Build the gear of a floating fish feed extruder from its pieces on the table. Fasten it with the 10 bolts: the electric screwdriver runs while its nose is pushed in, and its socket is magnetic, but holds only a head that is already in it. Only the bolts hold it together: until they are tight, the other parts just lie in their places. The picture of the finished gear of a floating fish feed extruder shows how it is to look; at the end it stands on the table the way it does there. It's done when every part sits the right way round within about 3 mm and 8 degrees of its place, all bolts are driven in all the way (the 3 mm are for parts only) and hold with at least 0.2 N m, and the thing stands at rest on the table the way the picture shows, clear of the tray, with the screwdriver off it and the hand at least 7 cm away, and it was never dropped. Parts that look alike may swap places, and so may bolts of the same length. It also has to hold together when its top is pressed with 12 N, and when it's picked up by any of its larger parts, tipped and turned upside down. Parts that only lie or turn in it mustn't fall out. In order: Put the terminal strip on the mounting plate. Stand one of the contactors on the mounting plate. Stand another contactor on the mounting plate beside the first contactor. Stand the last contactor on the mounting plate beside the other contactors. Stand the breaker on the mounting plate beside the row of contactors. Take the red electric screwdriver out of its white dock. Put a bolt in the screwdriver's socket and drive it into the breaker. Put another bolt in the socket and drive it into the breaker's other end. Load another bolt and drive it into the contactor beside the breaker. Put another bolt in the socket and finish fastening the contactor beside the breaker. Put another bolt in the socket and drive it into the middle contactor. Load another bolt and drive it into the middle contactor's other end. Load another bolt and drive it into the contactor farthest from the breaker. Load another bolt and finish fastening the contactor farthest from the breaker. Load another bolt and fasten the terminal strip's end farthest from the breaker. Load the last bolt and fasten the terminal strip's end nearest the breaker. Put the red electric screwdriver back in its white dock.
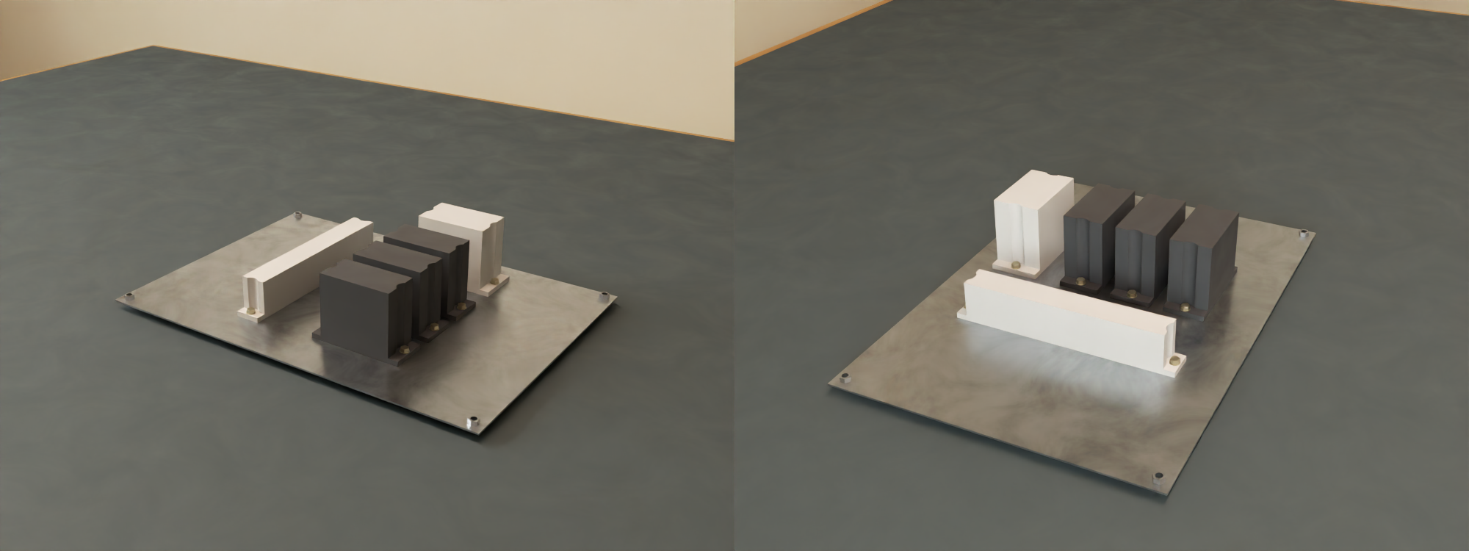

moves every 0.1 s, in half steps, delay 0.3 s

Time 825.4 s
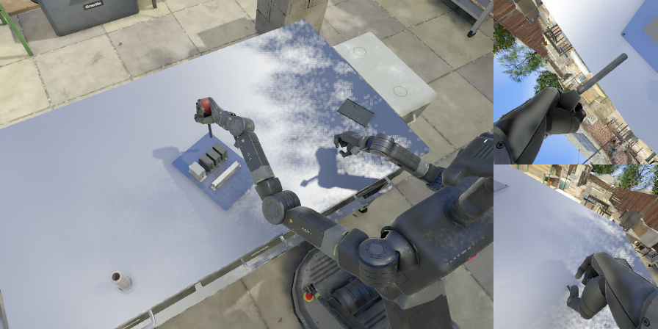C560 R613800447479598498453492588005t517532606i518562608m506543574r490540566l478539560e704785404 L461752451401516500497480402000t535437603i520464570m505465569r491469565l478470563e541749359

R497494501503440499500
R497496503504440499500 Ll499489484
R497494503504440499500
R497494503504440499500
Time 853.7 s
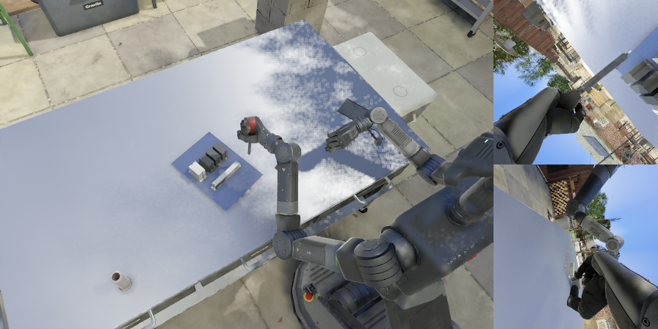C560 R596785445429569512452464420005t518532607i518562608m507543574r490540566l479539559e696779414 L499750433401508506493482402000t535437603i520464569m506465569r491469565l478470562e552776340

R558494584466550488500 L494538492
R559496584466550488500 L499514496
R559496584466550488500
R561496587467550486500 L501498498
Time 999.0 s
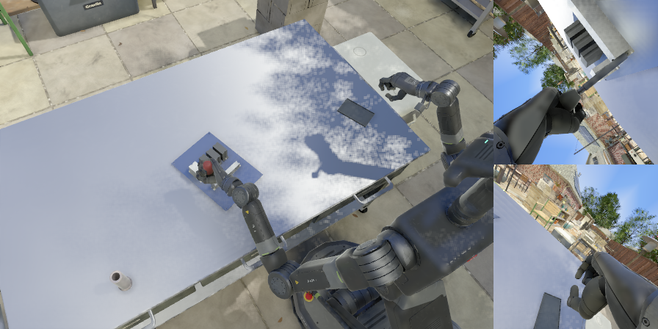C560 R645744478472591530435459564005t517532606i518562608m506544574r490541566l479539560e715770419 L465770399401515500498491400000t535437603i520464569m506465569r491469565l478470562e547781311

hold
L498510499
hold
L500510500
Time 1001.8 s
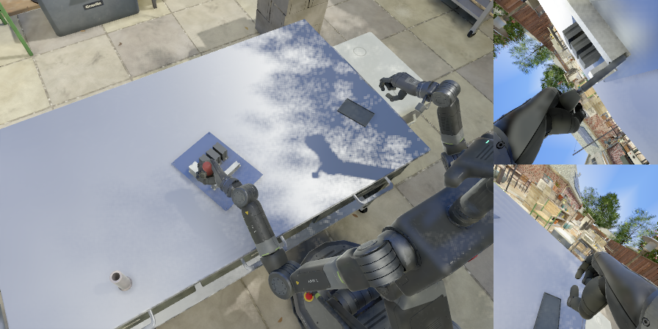C560 R645744477472591530435459564005t517532606i518562608m506544574r490541566l479539560e715770419 L464772399401516501498491400000t535437603i520464569m505465569r491469565l478470562e547781311

hold
hold
hold
hold
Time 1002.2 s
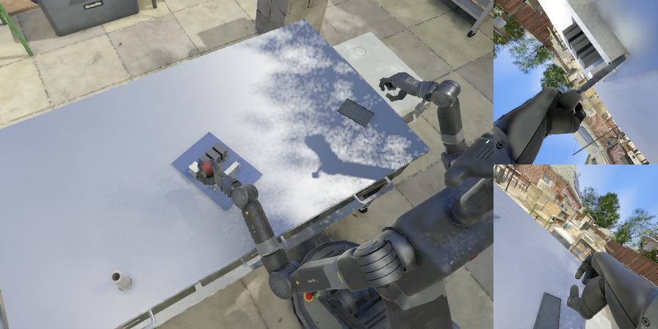C560 R645743477472591530435459564005t517532606i518562608m506544574r490541566l479539560e715770419 L464772399401516501498491400000t535437603i520464569m505465569r491469565l478470562e547781311

hold
hold
L500510500
L500512500
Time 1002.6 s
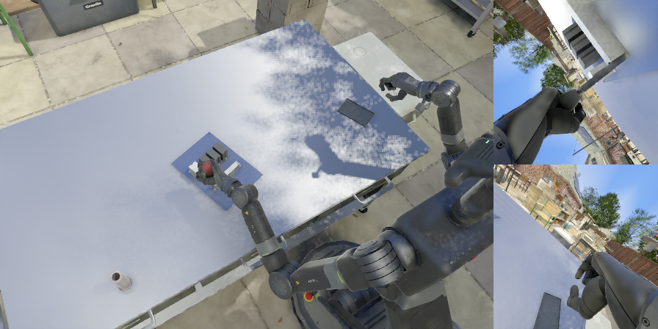C560 R645743477472591530435459564005t517532606i518562608m506544574r490541566l479539560e715770419 L464772399401516501498491400000t535437603i520464569m505465569r491469565l478470562e547781311

Lm500489490
hold
Li501492488
hold
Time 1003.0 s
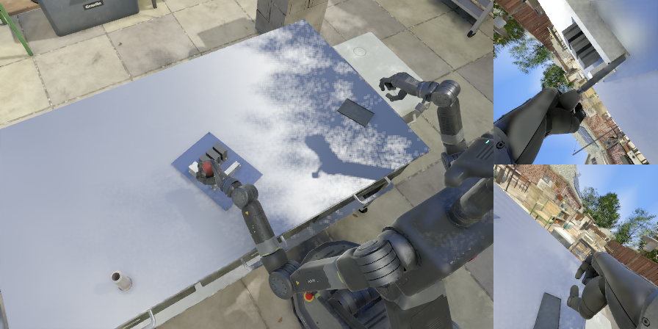C560 R645743477472591530435459564005t517532606i518562608m506544574r490541566l479539560e715770419 L464772399401516501498491400000t535437603i519464569m505465569r491469564l478470562e547781311

hold
hold
hold
hold
Ll499489485
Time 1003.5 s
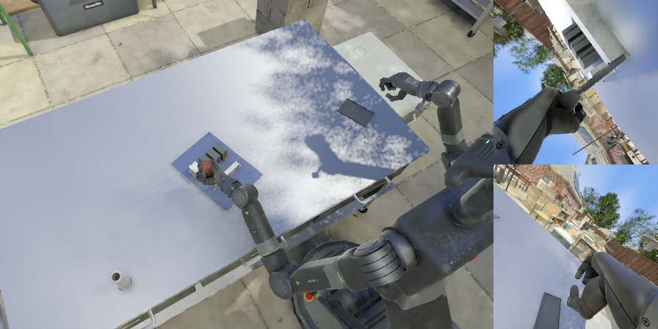C560 R645743477472591530435459564005t517532606i518562608m506544574r490541566l479539560e715770419 L464772399401516501498491400000t535437603i520464569m505465569r491469565l478470562e547781311

Lr499489491
hold
Le463472466
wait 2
R498500499
L500510500
Ll500489485
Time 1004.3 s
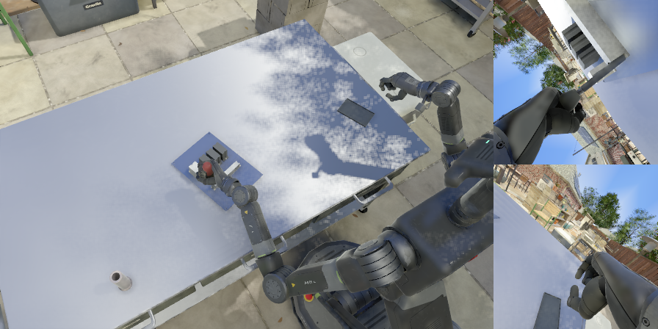C560 R645743477472591530435459564005t517532606i518562608m506544574r490541566l479539560e715770419 L465772399401516501498491400000t535437603i520464569m505465569r491469565l478470562e542777307

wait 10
Lr499490490
Li502493487
Lm500488491
hold
hold
hold
Li501493487
hold
hold
hold
hold
Li500493487
hold
Lm500489490r498490490
hold
hold
hold
hold
hold
Lr499490490
hold
hold
hold
hold
hold
hold
Lr499489490
hold
Li501493488
hold
hold
hold
hold
Lm499489490
hold
hold
hold
Lr500489491
hold
hold
hold
Lr499490490
Lm500488491
hold
hold
hold
hold
Lr498490490
hold
hold
Lm500489490
hold
hold
hold
hold
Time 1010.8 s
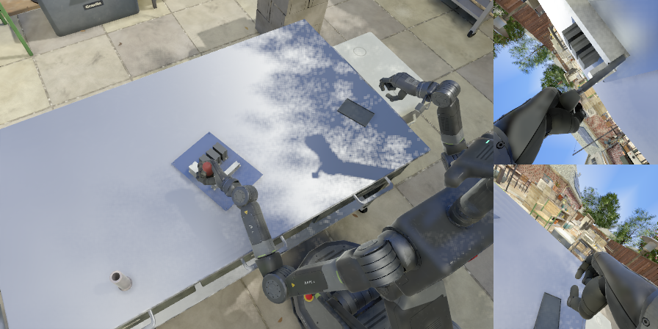C560 R645744477472591530435459564005t517532606i518562608m506544574r490541566l479539560e715770419 L464772399401516501498491400000t535437603i520464569m505465569r491469565l478470562e542777306

hold
hold
hold
Lr499489491
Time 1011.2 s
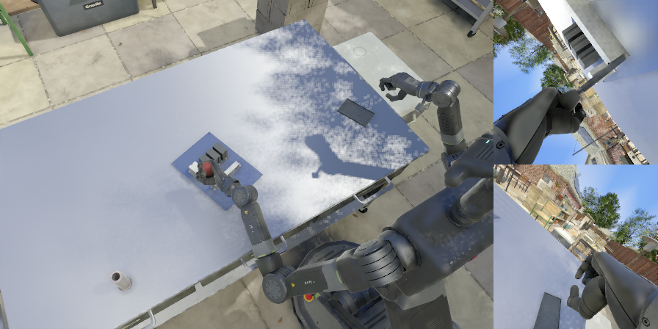C560 R645744477472591530435459564005t517532606i518562608m506544574r490541566l479539560e715770419 L464772399401516501498491400000t535437603i520464569m505465569r491469565l478470562e542777306

hold
hold
hold
hold
hold
hold
Lr499490490
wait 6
Ll499489485
hold
hold
Lr500490490
hold
hold
hold
hold
Lr499490490
hold
Li501493487
hold
hold
hold
hold
hold
Lr498490490
hold
hold
hold
Ll500489484
hold
hold
hold
Lr499489491
hold
Li500492488
hold
hold
hold
hold
hold
L500506500
L499488497500500500500
L497466497
L492442493500500500500i501493487r499490490l500489485
L494414492
L510404497499504502500
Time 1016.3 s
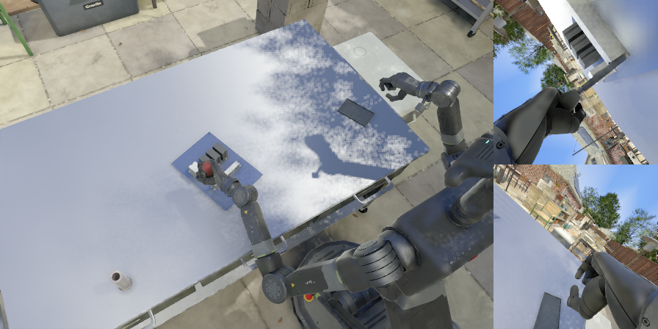C560 R645744477472591530435459564005t517532606i518562608m506544574r490541566l479539560e715770419 L464771399401517501498491400000t535437603i519464569m505465569r491469565l478470562e541777306

L533408509499510502500
L563432526499520502500
L587456537499526502500
L599474543499528502500
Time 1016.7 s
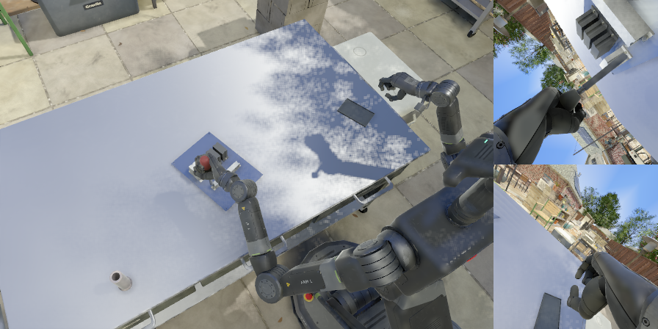C560 R645744477472591530435459564005t517532606i518562608m506544574r490541566l479539560e715770419 L464758398401516502497491400000t535437603i520464569m506465569r491469565l479470562e535771306

L599476543499528502500
L599476545499530502500
L601474546499530504500
L599474543499530504500
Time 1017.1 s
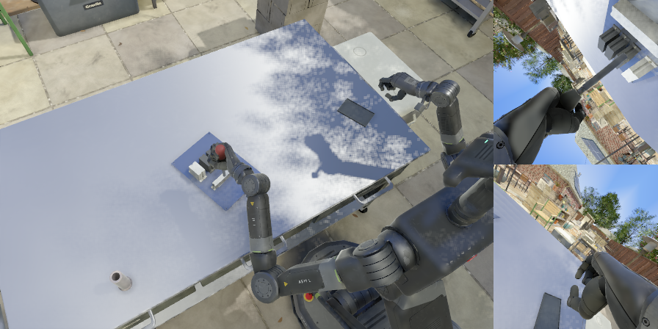C560 R645744477472591530435459564005t517532606i518562608m506544574r490541566l479539560e715770419 L478748405402514517482490402000t535437603i520464569m506465569r491469565l479470562e532768305

L599474543499530502500
L597472544499530502500
L599474545499530502500l499489485e501500539
L599474545499528502500
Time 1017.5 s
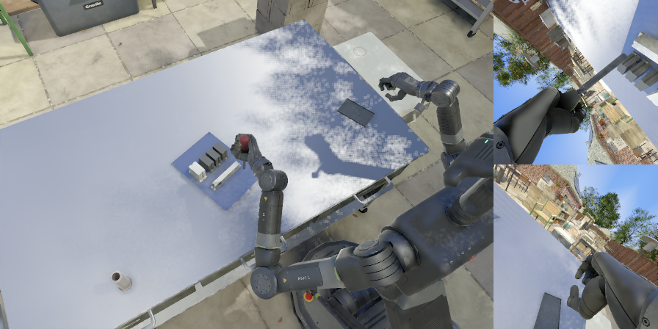C560 R645744477472591530435459564005t517532606i518562608m506544574r490541566l479539560e715770419 L498744415407512536463488408000t535437603i520464569m506465569r491469565l479470562e532767308

L594476541499528502500
L579478534499524502500
L559484525499518502500
L532490511500510500500
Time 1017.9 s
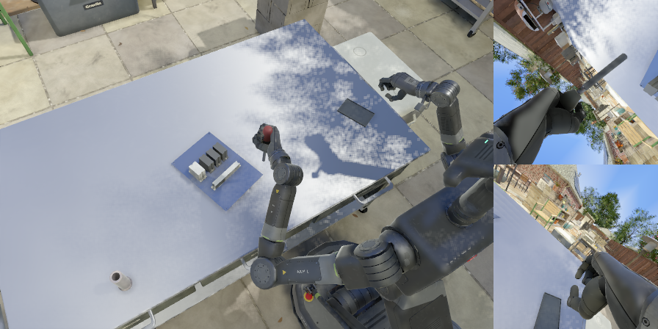C560 R645744477472591530435459564005t517532606i518562608m506544574r490541566l479539560e715770419 L518739425416510553446487417000t535437603i520464569m506465569r491469565l478470562e532767315

hold
hold
hold
L501498498498500499500
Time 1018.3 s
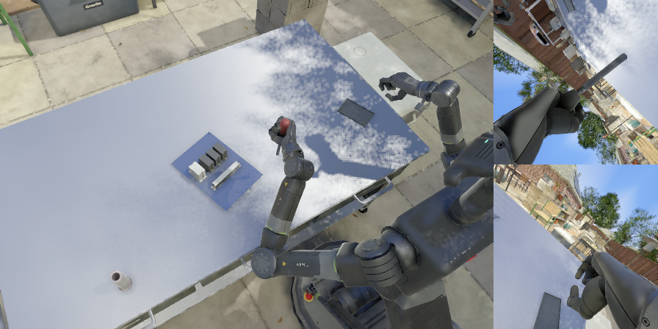C560 R645744478472591530435459564005t517532606i518562608m506544574r490541566l479539560e715770419 L530736431423509563436486424000t535437603i520464569m506465569r491469565l478470562e532766321

L501498498i501493486
B500503500
B500512500
B500526500
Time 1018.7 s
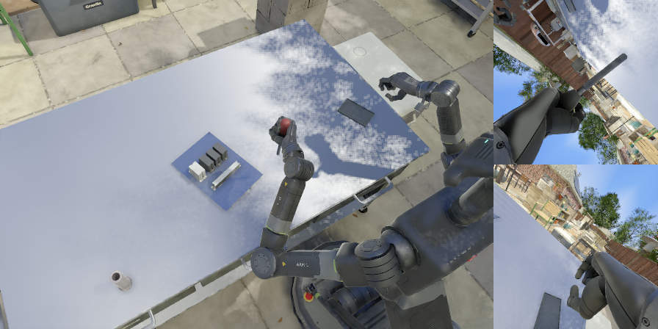C560 R645744478472591530435459564005t517532606i518562608m506544574r490541566l479539560e715770419 L530736431423509564436486425000t535437603i520464569m506465569r491469565l478470562e532766321

B500540499
B500551499
B501557499
B501558499
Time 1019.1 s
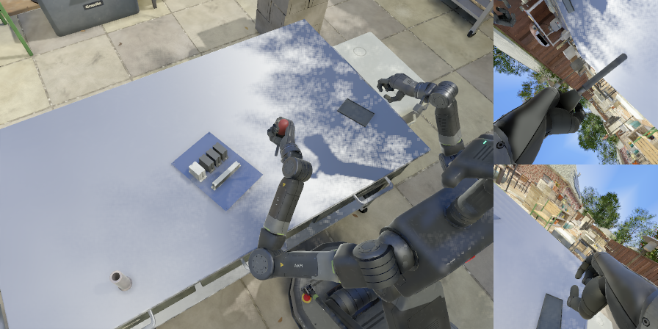C560 R642744476471591529435459564005t517532606i518562608m506544574r490541566l479539560e710770417 L527736429423509563436485425000t535437603i520464569m506465569r491469565l478470562e528766318

B500556499
B500548500
B500537500
B500524500
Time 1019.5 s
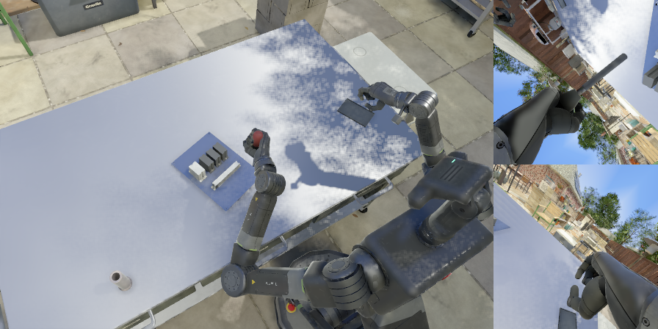C560 R620743463472591530435459564005t517532606i518562608m506544574r490541566l479539560e690770405 L505736417423509564436486425000t535437603i520464569m506465569r491469565l478470562e507766307

hold
L509494503498500499500
hold
hold
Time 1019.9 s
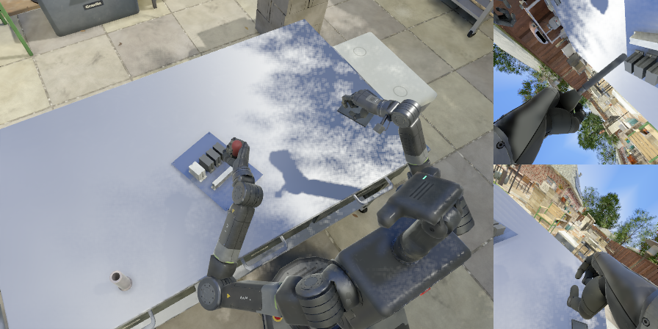C560 R605743454472591530435459564005t517532606i518562608m506544574r490541566l479539560e676770396 L490736408424509564435486425000t535437603i520464569m506465569r491469565l478470562e493766299

R494494494500500500500
Ll500489485
hold
L503498499
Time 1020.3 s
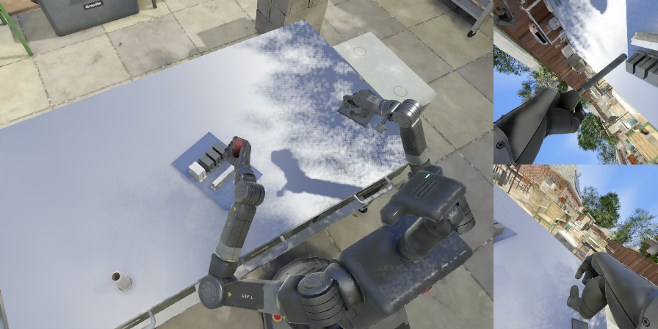C560 R607744455472591530435459564005t517532606i518562608m506544574r490541566l479539560e676770396 L492736409424509564436485425000t535437603i520464569m506465569r491469565l478470562e493766299

hold
Li500493487
hold
hold
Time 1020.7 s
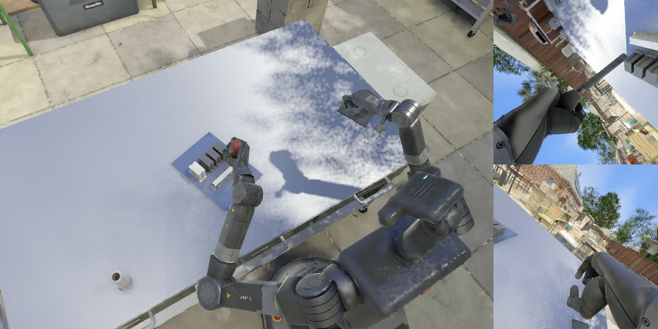C560 R606744455472591530435459564005t517532606i518562608m506544574r490541566l479539560e676770397 L491736409424509564436486425000t535437603i520464569m506465569r491469565l479470562e493766299

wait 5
Ll499489485
hold
L491494488500498500500
L476488471500492500500
L458484449500486500500
L444480430501480498500
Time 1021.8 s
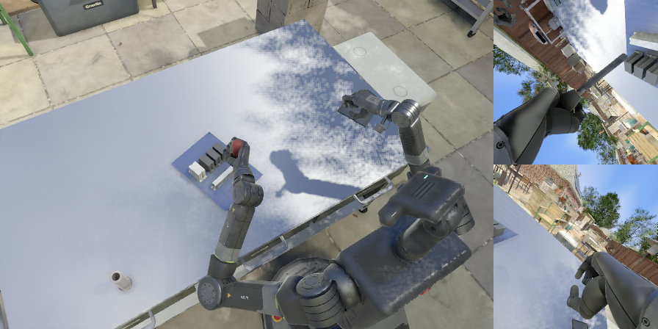C560 R606744455472591530435459564005t517532606i518562608m506544574r490541566l479539560e676770397 L491736409424509564436485425000t535437603i520464569m506465569r491469565l478470562e493766299

L431482419499476497500
L426486415498474499500
L424492414498474499500
L420494413500474500500i501493486e495486422
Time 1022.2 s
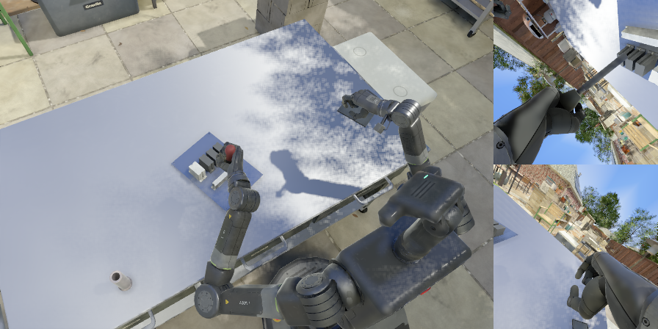C560 R606744455472591530435459564005t517532606i518562608m506544574r490541566l479539560e676770397 L484734400419509557442486420000t535437603i520464569m506465569r491469565l478470562e490764292

L422496413500474500500
L423498416500472500500
L423496416500472500500
L422498413501472498500
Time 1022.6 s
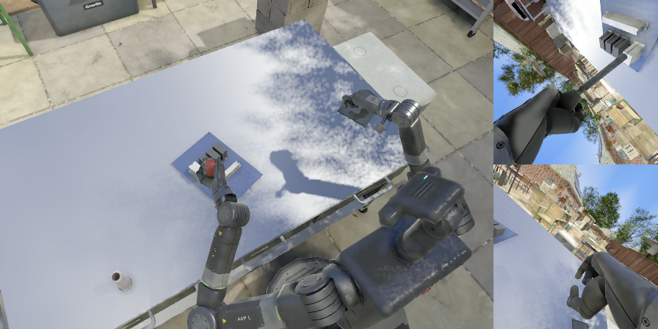C560 R606744455472591530435459564005t517532606i518562608m506544574r490541566l479539560e676770397 L468732383410509543456485411000t535437603i520464569m506465569r491469565l478470562e488760277

L422498413499474497500m499488491
L422498415498474499500
L422496415500472500500i501493487l500489485e521500459
L422496415500472500500
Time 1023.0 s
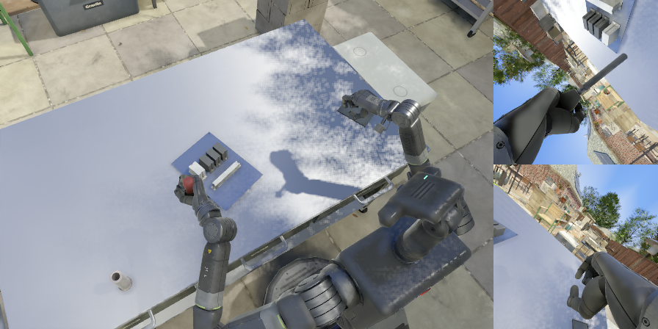C560 R606744455472591530435459564005t517532606i518562608m506544574r490541566l479539560e676770397 L453732365404509526473486405000t535437603i520464569m506465569r491469564l478470562e488756262

L422496415500472500500
L422498415498472499500
L422500415499472497500m500488491
L422498415501472498500
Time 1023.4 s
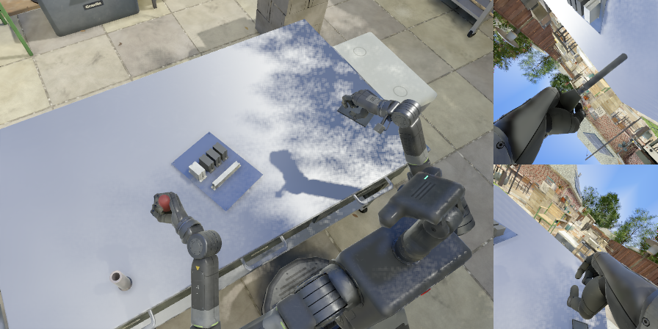C560 R606743455472591530435459564005t517532606i518562608m506544574r490541566l479539560e676770396 L437732348401509509489486402000t535437603i520464569m505465569r491469565l478470562e492755252

L422500415500474500500
L423502416500474500500
L425508419500474500500
L428514422500476500500
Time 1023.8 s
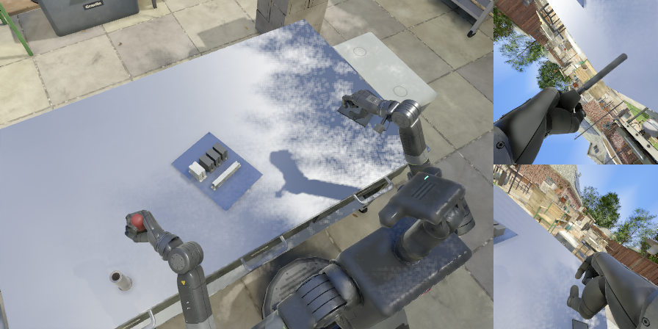C560 R606744455472591530435459564005t517532606i518562608m506544574r490541566l479539560e676770396 L421732331401509491508486401000t535437603i520464569m505465569r491469565l479470562e495756248

L436520429500478500500
L445522438500482500500m500489490
L465516460501488498500
L485506482i500493487
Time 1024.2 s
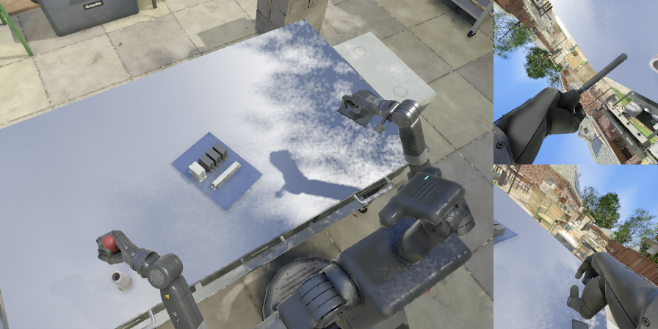C560 R606743455472591530435459564005t517532606i518562608m506544574r490541566l479539560e676770396 L405734314404509474524486404000t535437603i520464569m505465569r491469565l479470562e497757247

L499498497
L503496503500500500500
hold
L502496501
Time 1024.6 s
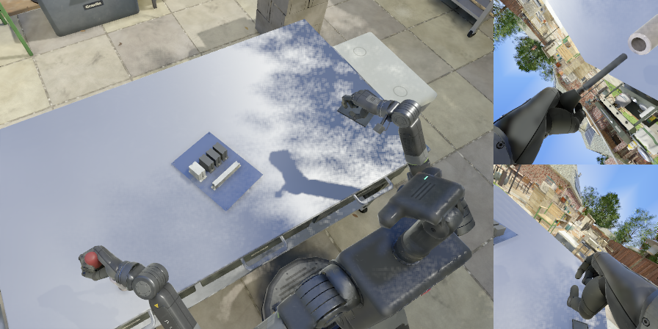C560 R606743455472591530435459564005t517532606i518562608m506544574r490541566l479539560e676770396 L397738304406509466533486407000t535437603i520464569m506465569r491469564l479470562e497758247

hold
hold
hold
Li501493487l499489486
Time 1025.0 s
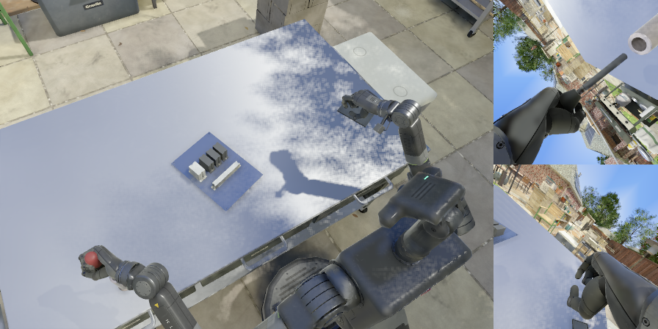C560 R606743455472591530435459564005t517532606i518562608m506544574r490541566l479539560e676770396 L397738305406509466533486407000t535437603i520464569m506465569r491469564l479470562e497758247

hold
hold
hold
hold
hold
hold
Ll499489485
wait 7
Ll500489485
hold
L504500501
L504514499r499489491
L504534499501500498500m499488491
L505556498
L504570499
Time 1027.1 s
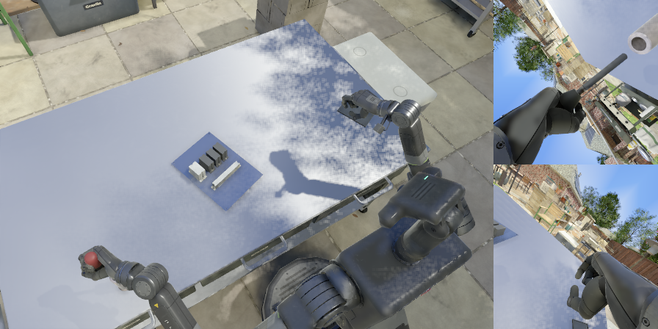C560 R606743455472591530435459564005t517532606i518562608m506544574r490541566l479539560e676770396 L397738305406509466533486407000t535437603i520464569m506465569r491469565l478470562e497758247

L502578501
L501578503
L504578501
L504572501
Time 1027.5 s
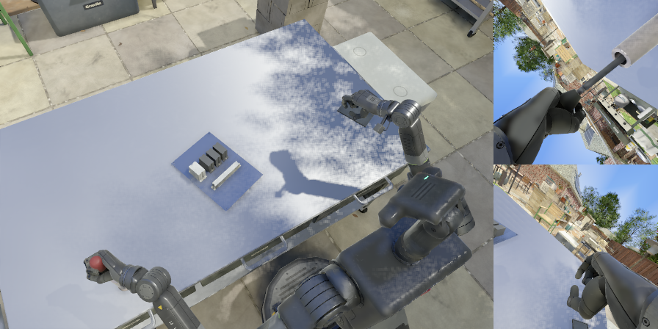C560 R606743455472591530435459564005t517532606i518562608m506544574r490541566l479539560e676770396 L398749304407509466533486407000t535437603i520464569m505465569r491469565l478470562e502763247

L504556501
L502536501m500489490
L502522501
L502516501
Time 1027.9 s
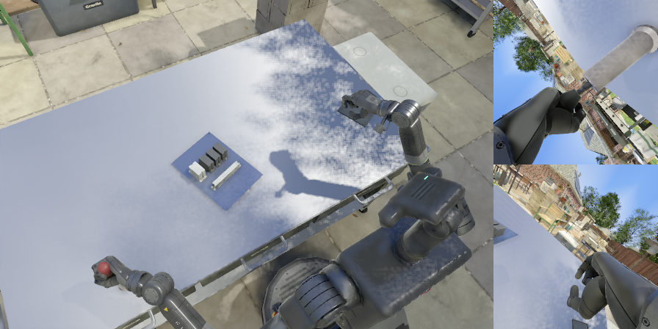C560 R606743455472591530435459564005t517532606i518562608m506544574r490541566l479539560e676770396 L397765304407509466533486407000t535437603i520464569m505465569r491469565l478470562e508771250

hold
Li500493487
L503498499501500498500
L503498499
